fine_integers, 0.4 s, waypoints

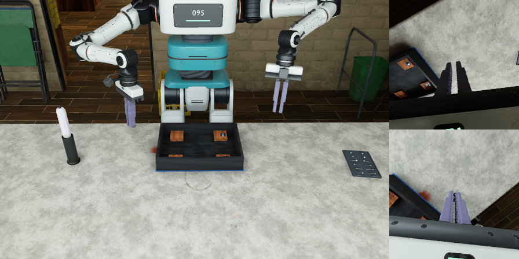R 458 -264 92, 4 -5 -100, -80 -60 0, 5. L 454 298 149, 26 -7 -96, 26 96 0, 12. Base. Camera 1538 -31 781, -83 1 -56, 1 100 0
45817,-26432,9245,27850,-13913,911,516,45407,29817,14902,3803,28440,-558,1161,0,0,0

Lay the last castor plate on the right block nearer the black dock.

48446,-22703,10451,25465,-17736,809,496,45413,29822,14895,3826,28550,-516,1161,0,0,-2
